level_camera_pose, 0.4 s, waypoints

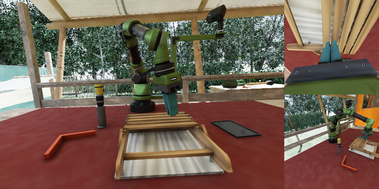R 92 124 411, 20 98 5, -28 0 96, 6. Camera 243, -1 16 99, 100 5 0
R523531353520598505472500596006

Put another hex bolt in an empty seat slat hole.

R495532349551586500500500600000
